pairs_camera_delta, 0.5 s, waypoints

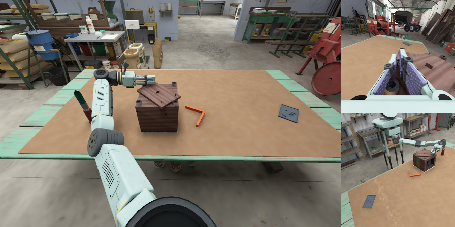R -100 -185 695, 98 -2 19, 17 58 -80, 6. Base. Head 0 43. Camera 564, 0 -73 -68

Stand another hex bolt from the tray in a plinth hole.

position x=+0 y=+2 z=+2 grip=-2 | base forward=+0 left=+0 turn_left=+0.0
